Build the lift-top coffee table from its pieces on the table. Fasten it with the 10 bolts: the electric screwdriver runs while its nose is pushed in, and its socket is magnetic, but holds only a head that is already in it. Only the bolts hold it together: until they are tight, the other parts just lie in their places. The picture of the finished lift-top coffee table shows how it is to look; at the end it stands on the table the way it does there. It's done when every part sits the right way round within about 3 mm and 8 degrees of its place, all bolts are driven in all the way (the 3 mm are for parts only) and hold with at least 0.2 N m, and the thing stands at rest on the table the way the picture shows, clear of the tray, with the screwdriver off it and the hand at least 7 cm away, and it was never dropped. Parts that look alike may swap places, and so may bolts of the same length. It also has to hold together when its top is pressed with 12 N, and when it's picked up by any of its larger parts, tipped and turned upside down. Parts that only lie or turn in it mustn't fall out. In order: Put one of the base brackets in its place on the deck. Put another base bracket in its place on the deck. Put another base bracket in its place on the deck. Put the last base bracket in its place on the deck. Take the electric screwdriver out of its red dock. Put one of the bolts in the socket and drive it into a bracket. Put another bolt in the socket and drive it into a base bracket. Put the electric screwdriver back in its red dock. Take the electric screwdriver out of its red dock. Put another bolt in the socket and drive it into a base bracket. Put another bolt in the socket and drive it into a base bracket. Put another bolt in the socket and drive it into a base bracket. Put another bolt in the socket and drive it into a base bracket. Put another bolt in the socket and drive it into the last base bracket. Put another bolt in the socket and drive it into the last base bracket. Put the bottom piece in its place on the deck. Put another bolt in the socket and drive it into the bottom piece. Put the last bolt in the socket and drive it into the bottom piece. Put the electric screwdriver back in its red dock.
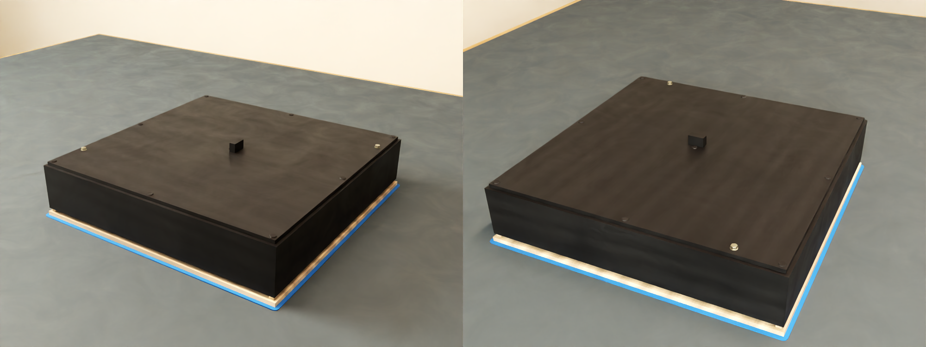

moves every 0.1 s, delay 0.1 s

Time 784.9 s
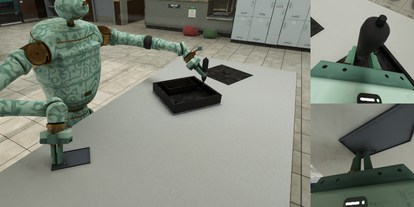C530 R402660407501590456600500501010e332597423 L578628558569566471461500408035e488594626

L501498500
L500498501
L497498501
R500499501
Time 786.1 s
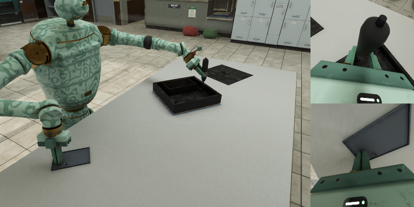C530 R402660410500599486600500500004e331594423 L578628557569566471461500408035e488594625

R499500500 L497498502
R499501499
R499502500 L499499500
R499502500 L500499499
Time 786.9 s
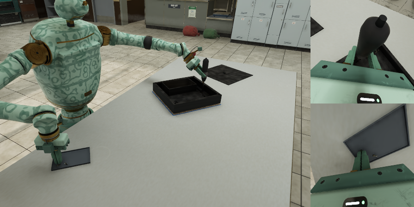C530 R402661410501600499600499500002e332594423 L578628557569566471461500408035e488595625

hold
hold
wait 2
L499498500
hold
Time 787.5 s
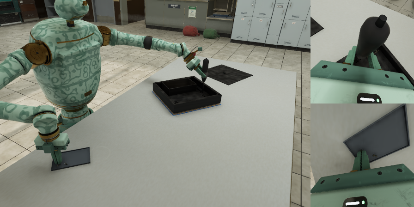C530 R402661410501600499600499500002e332594422 L578629557569566471461500408035e488595625

hold
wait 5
L499501500
L499504500
L499505500
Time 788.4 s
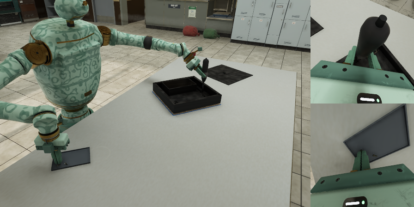C530 R402661410501600499600499500002e332594422 L578629557569566471461500408035e488595625

L499506500
L500506500
L500505500
L500505500
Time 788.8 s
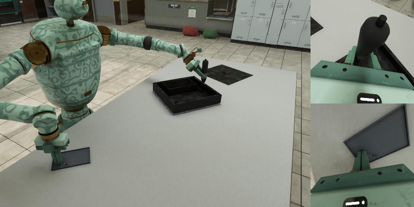C530 R402661410501600499600499500002e332594423 L578630557570566471461500408035e488596625

L500506500
hold
L500506500
hold
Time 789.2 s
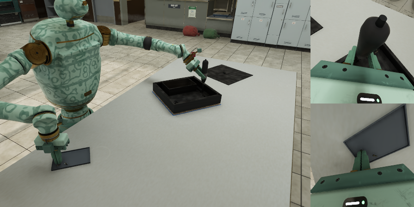C530 R402661410501600499600499500002e332594423 L578631557570566470461500408035e488596625

L500506499
L500507499
hold
hold
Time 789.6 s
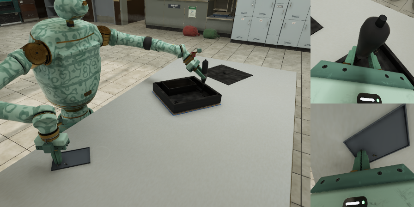C530 R402661410501600499600499500002e332595423 L578631557570566471461500408035e488596625

hold
L500507500
hold
hold
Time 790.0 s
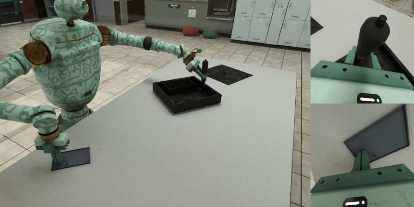C530 R402661410501600499600499500002e332595423 L578631557570565471461500408035e488596625

hold
hold
L500507499
hold
